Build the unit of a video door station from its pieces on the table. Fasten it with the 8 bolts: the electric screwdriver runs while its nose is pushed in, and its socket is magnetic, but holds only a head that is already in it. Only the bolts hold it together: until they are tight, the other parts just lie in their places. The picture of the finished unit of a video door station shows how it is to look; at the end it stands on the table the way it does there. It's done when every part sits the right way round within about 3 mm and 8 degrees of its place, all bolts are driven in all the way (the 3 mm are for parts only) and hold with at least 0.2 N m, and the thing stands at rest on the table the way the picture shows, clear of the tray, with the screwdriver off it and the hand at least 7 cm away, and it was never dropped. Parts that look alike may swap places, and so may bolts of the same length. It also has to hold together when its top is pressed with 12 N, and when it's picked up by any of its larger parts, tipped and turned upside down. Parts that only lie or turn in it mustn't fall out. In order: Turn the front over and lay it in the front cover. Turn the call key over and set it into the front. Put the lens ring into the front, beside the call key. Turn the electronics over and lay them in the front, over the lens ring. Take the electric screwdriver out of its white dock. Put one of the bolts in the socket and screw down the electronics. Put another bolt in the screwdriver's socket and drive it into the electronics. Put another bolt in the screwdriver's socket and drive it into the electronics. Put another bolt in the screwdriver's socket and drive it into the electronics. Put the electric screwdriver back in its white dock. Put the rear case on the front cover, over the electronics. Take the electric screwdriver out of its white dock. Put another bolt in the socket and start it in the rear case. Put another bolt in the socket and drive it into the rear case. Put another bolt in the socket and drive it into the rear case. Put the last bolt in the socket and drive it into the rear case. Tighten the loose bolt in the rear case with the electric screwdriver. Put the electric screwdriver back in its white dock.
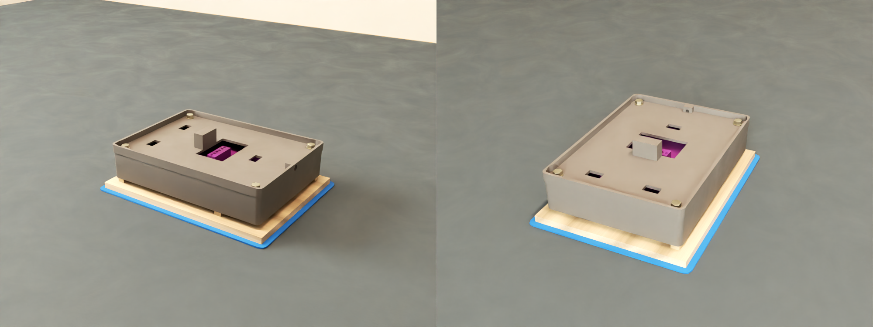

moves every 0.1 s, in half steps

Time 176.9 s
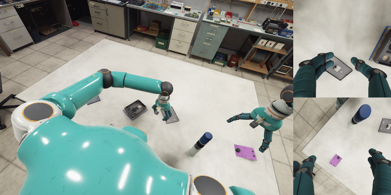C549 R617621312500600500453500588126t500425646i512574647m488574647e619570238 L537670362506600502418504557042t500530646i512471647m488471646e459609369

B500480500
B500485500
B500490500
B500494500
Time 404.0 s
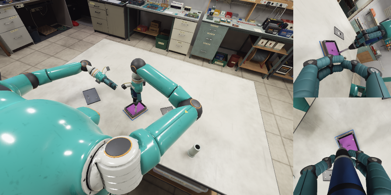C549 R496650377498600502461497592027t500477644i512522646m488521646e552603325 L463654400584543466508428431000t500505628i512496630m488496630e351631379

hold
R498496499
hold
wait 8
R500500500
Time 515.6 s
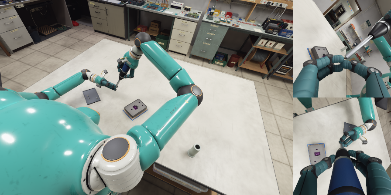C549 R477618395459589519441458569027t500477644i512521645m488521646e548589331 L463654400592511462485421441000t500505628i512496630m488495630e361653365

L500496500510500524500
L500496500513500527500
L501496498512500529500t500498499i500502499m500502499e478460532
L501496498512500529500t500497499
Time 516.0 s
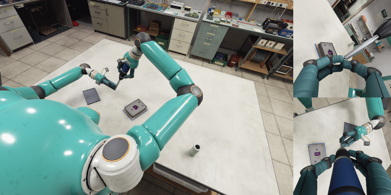C549 R477618395459589519441459569027t500477644i512521645m488521646e548589331 L463654400587533464501425434000t500505628i512495630m488496630e357646370

R500496500499504502500 L500496500511500526500t500497498i500503499
R500496500489528506500 L500498500506500516500m500503499
R501498498476554512500 L501500498502500505500t500497498
R501498498470566514500
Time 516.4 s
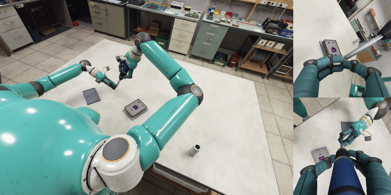C549 R477618395460590519464466587027t500477644i512521645m488521646e548589331 L463654400584543466508428431000t500505628i512496630m488496630e356641374

R500498500470568514500i500476489e503486497 Lt500498499i500502499m500501499
R498498499471568512500 Lt500497499m500502499
R498496499471568512500 L500498500t500497498i500503499
R500496500472568514500
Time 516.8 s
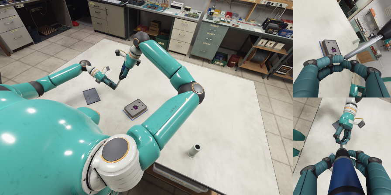C549 R477618395462590519515485598027t500477644i512521645m488521646e548586331 L463654400584542466508428431000t500505629i512496630m488496630e356642374

R500498500473564513500 Lm500503499
R498498499484540508500
R498498499497508503500
R500498500513472495500
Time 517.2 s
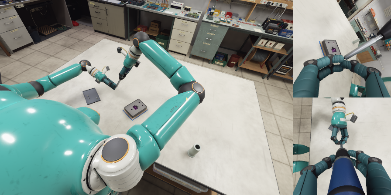C549 R477618395462590520535495593027t500477644i512521645m488521646e548586330 L463654400584542466508428431000t500505629i512496630m488497630e356642374

R500498500525444491500
R500500500531430489500
R500500500529434488500e501504498 Lm500502499
R500498500518458492500 Lt500497498
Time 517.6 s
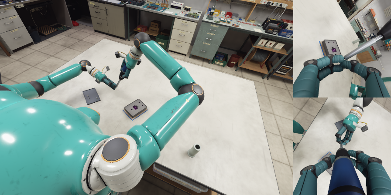C549 R477618395460590519488474596027t500477644i512521645m488521646e548588330 L463654400584542466508428431000t500505629i512496630m488497630e356642374

hold
R501498498
R503494499
hold
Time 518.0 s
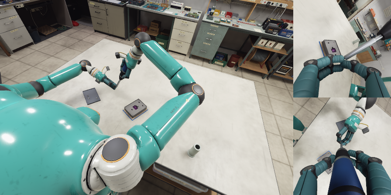C549 R477618395460590519486473595027t500477644i512521645m488521646e549587330 L463653400584542466508428431000t500505629i512496630m488497630e356641374

hold
hold
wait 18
L500502500t500497498i500502499
Lt500501500i500498500m500498500
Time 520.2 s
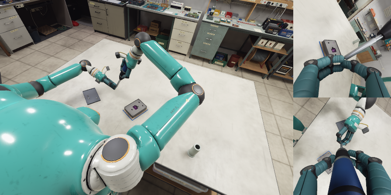C549 R477618395460590519486473595027t500477644i512521645m488521646e549587330 L463654400584542466508428431000t500505629i512496630m488497630e356641374

Lt500506500i500494500m500494500
Lt500508501i500492501m500492501
Lt500507501i500493501
hold
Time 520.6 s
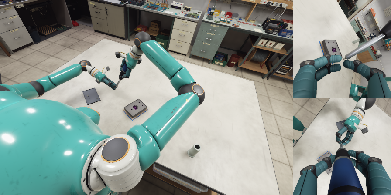C549 R477618395460589519486473595027t500477644i512521645m488521646e549587330 L463654400584542466508428431005t500512629i512490631m488490631e356641374

Lm500498500
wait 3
R501496498 L498498499
R506494496501500498500 L493496501
R512496492500498496500 L485492505502500501500
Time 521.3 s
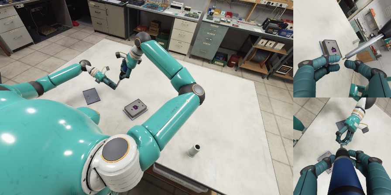C549 R478617394460590520486473595027t500477644i512521645m488521646e549587330 L462653400584542466508428431009t500513630i512488631m488488631e355641374

R514506488498496490500 L476488510
R510522482494492482500 L469488513508504501500
R503544477493488471500 L464490513520510500500
R495564476491484464500 L468494510531516498500
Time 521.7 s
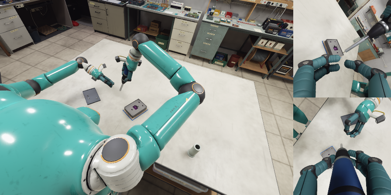C549 R480623391472595514477479595027t500477644i512521645m488521646e548586331 L456651402583545466506434425009t500513630i512488631m488488631e352639374

R488576478488482462500 L471504507545524497500
R487576479489484465500 L478510506553530498500t500499500i500501500m500501500
R488568482492488473500 L481512505557534498500
R492552488494492482500t500530487 L481514503559538499500
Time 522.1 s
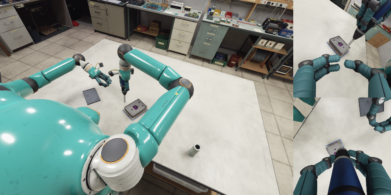C549 R478640386495600505462493592027t500477644i512521645m488521646e540589337 L450653404577556468486466407007t500513630i512488631m488488631e350636375

R496538494497496492500 L482516501558540501500
R499526497 L482516501556542500500
R499516497t500530486 L481514503554544501500
R501508498500500500500 L481514503552546500500
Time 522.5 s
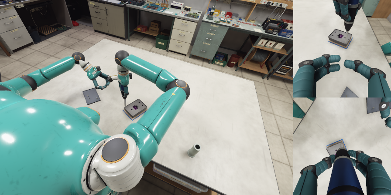C549 R478646385499600503461496592027t500477645i512521645m488521646e539592338 L446657405567569472457506410007t500512630i512488631m488489631e349633377

R500502500 L481514503551548502500
Re499492502 L482516501549550503500t500499500i500501500m500501500
L481514503547552502500
L481514503546554504500
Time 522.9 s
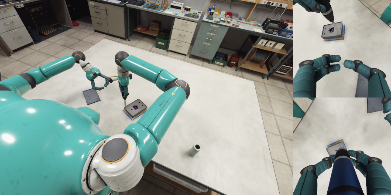C549 R478647385499600503461497592027t500477645i512521645m488521646e538591339 L442660405557579476428534440006t500512630i512489631m488489631e348631378

L482514501543556505500
L482516501541558506500
L483516504541558506500
L483514504538558507500
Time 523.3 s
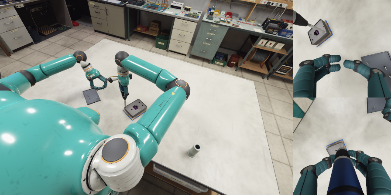C549 R478647385499600503461496592027t500477645i512521645m488521646e539591339 L438664406544588481410543489005t500512630i512489631m488490631e348628380

L481516503536560508500
L481516503533562509500
L481516503530562511500
L483514504528564510500
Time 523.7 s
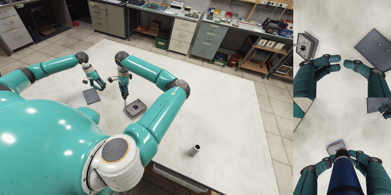C549 R478647385499600503461496592027t500477645i512521645m488521646e539591339 L433668407530594487415533540005t500512630i512489631m488490631e349624382

L484516502526564511500
L482516501522564514500
L482514501520566515500
L481516503518566514500
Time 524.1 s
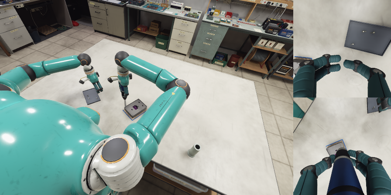C549 R478647385499600503461496592027t500477645i512521645m488521646e539591339 L429671408516598492443516580005t500512630i512489631m488490631e351621384

L483516504515566515500
L484518502514562514500
L487522501512552514500
L489528500506538511500
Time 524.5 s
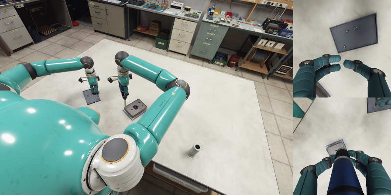C549 R478647385499600503461496592027t500477645i512521645m488521646e539591339 L425675408503600498483502599005t500512630i512489631m488490631e352620386

L496530500504524506500
L497528501503512503500
L498522499
L500514500
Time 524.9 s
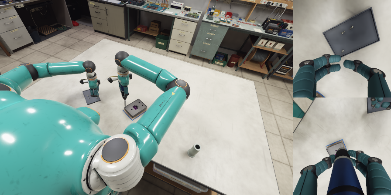C549 R478647385499600503461496592027t500477645i512521645m488521646e539591339 L424681408500600500495500600005t500512630i512489631m488490631e353621385

L500506500500500500500
hold
hold
hold
Ri500476490
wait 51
R501498498 L498508499
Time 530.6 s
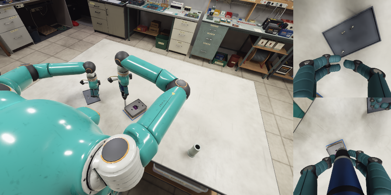C549 R478647385499600503461496592027t500477645i512521645m488521646e539591339 L424682409500600500495500600005t500512630i512489631m488490631e354622385

R502500496 L498518499500502500500
L497530497500504500500
L495540496500504500500
L494542498500504500500
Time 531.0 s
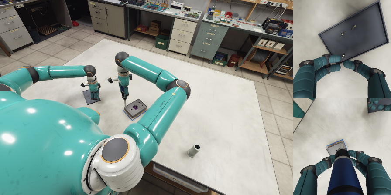C549 R478647385499600503461496592027t500477645i512521645m488521646e539591338 L423689408499600499497501600005t500512630i512489631m488490631e353624384

L498534499
L498522499
L498512499
hold
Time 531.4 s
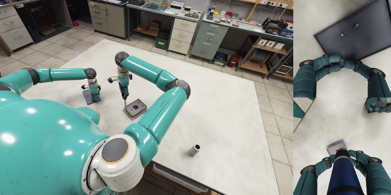C549 R478647385499600503461496592027t500477645i512521645m488521646e539591338 L423693408500600500498500600005t500512629i512489631m488490630e353626383

L500504500
Lt500498500i500503500m500502501
Lt500496500i500505500m500504501
Lt500496500i500505500m500504501
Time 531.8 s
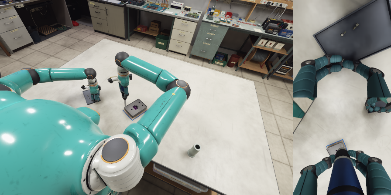C549 R478647385499600503461496592027t500477645i512521645m488521646e539591338 L423693408500600499498501600000t500509629i512493631m488492630e353626383

Lt500496500i500504500m500499501
Lt500500499i500501499m500499500
Lt500499498i500502498m500501499
Lt500498497i500503497m500503498
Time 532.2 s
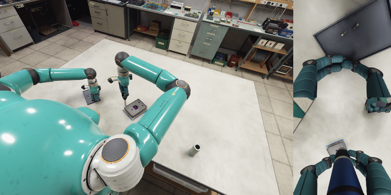C549 R478647385499600503461496592027t500477645i512521645m488521646e539591338 L423693408500600499498501600000t500507628i512495630m488492629e353626383

L500500500
L500494500t500498499m500504499
L499480502
L501466503i500501500m500502500
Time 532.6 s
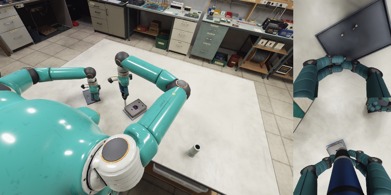C549 R478647385499600503461496592027t500477645i512521645m488521646e539591338 L423691408500600500498500600000t500506627i512496629m488495629e353626383

L500464500t500500501i500500501m500500501
L501470498
L501484498t500499500i500501500
L500494500m500501500
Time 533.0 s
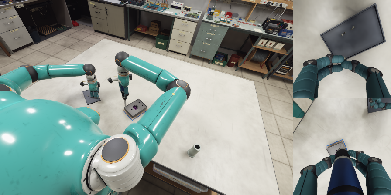C549 R478647385499600503461496592027t500477645i512521645m488521646e539591338 L423686408500600500498500600000t500506628i512496630m488495630e353623384

hold
hold
Rt500531485
Li500502500
hold
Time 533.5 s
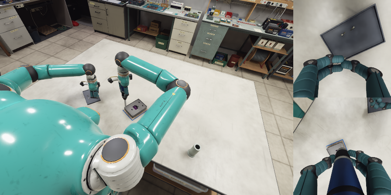C549 R478647385499600503461496592027t500477645i512521645m488521646e539591338 L423685408500600500498500600000t500506628i512496630m488495630e353623384

Lt500498499
Lm500501499
hold
hold
hold
Lm500501500
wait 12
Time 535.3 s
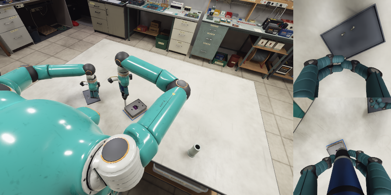C549 R478647385499600503461496592027t500477645i512521645m488521646e539591338 L423685408500600500498500600000t500506628i512496630m488496630e353623384

R500500500 L500494500
R500504500 L498486499
R500506500 L500478500499492497500
L504470500498482495500
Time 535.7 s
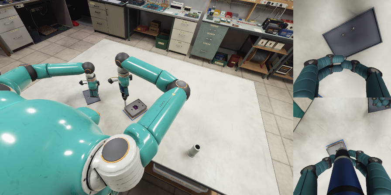C549 R478649385499600503461496592027t500477645i512521645m488521646e539592338 L423682408501600499494501600000t500506628i512496630m488496630e352622385

L510468498495466491500
L514472497490452487500
L516478498487440484500
L520480500485434483500
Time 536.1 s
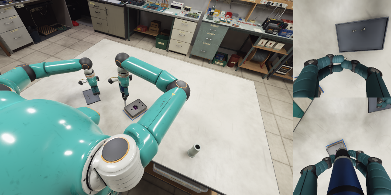C549 R478649385499600503461496592027t500477645i512521645m488521646e539592338 L427676407512599495457510590000t500506628i512496630m488496630e350622384

L520482498482430486500
L521482496478430486500
L519482497476432486500
L519482497475432487500
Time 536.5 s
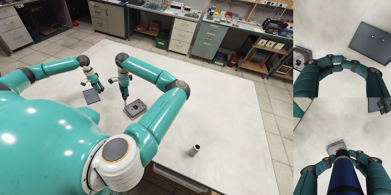C549 R478649385499600503461496592027t500477645i512521645m488521646e539592338 L432672407527596488421529554000t500506628i512496630m488496630e349625382

L519482497472434488500i500502499
L520480498468434489500t500497499m500502499
L519482497465436490500
L519482497464438492500t500496498i500503498m500503499
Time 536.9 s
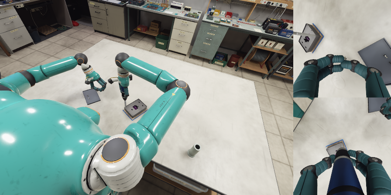C549 R478649385499600503461496592027t500477645i512521645m488521646e539592338 L436668406541589483409542502000t500505629i512496630m488496630e348628380

L520482498462438493500
L520482498459438494500i500504498
L520484498457440495500e499508493
L519484495454444496500
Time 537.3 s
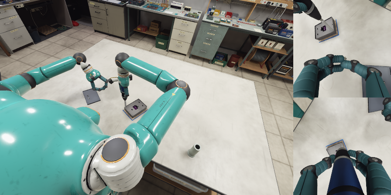C549 R478649385499600503461496592027t500477645i512521645m488521646e539592338 L441664405554581478422538450000t500505629i512496630m488497630e348631378

L519482495451446497500
L519484495450446496500i500503498
L519482497449448498500
L519484497446450499500
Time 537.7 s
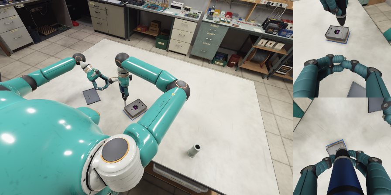C549 R478649385499600503461496592027t500477645i512521645m488521646e539592338 L446660404565570472451512414000t500505629i512497630m488497630e349634376

L520482498444452498500
L519484497444454500500
L519484497441456501500
L520484498439458501500
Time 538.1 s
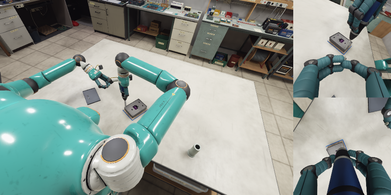C549 R478649385499600503461496592027t500477645i512521645m488521646e539592338 L450656404576557468483471406000t500505629i512497630m488497630e350637375

L521484496439462501500
L523484497441466501500
L526490496449472503500
L529496493460480503500
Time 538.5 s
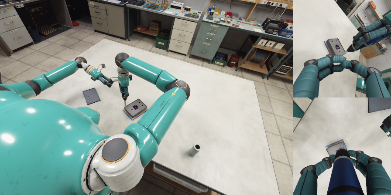C549 R478649385499600503461496592027t500477645i512521645m488521646e539592338 L456653403582545466504435424000t500505629i512497630m488497630e352640374

L531500487473488502500
L534504486488494502500
L527508487497498501500
L519506491
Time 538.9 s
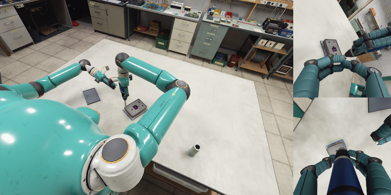C549 R478649385499600503461496592027t500477645i512521645m488521646e539592338 L462654400583543465508428431000t500505629i512497630m488497630e356642374

L510504496
hold
hold
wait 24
R499496497i500477490
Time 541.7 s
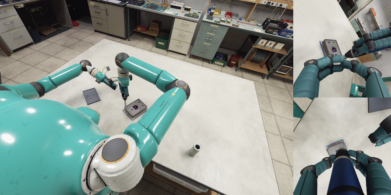C549 R478649385499600503461496592027t500477645i512521645m488521646e539592338 L463654400583543466508429430000t500505629i512497630m488497630e357642374

hold
hold
R499498502
R499500502
R500502500
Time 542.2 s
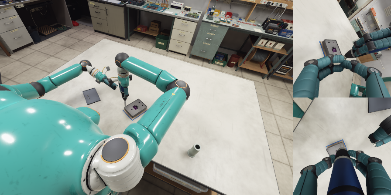C549 R478649385499600503461496592027t500477645i512521645m488521646e539592338 L463654400583543466508429430000t500505629i512497630m488497630e357642374

hold
R501500498
hold
hold
hold
R500500500
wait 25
R500504500
